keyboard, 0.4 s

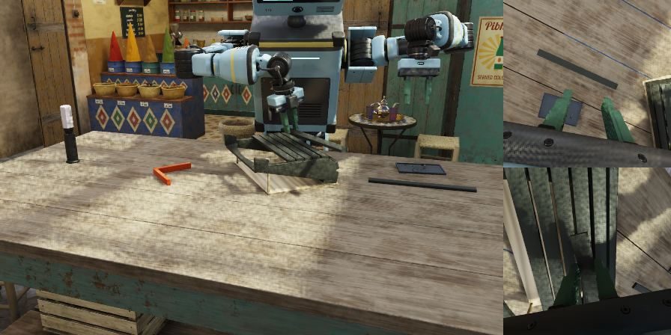R 126 346 1443, 19 98 9, 85 -21 48, 22. L 491 244 1345, -3 97 -25, -99 0 11, 44. Base. Camera 498, 0 32 95, 100 1 0

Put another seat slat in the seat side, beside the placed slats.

R> x22 B -24 -43 -6.3
